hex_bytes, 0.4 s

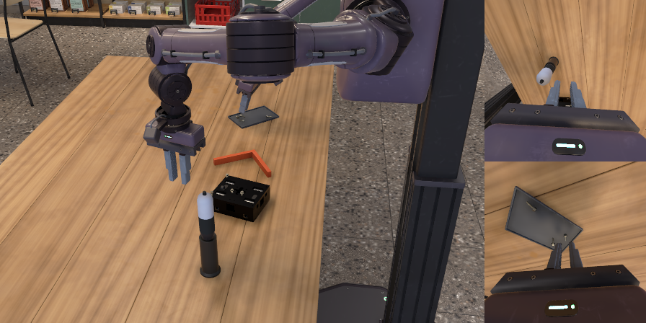R -16 839 1661, -24 97 9, -35 0 -94, 14. L -147 643 968, 0 100 0, -90 0 43, 20. Base. Camera 896, -1 53 85, 100 3 0

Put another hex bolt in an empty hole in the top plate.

814809847800800800DEC800800800800800800D26800800800
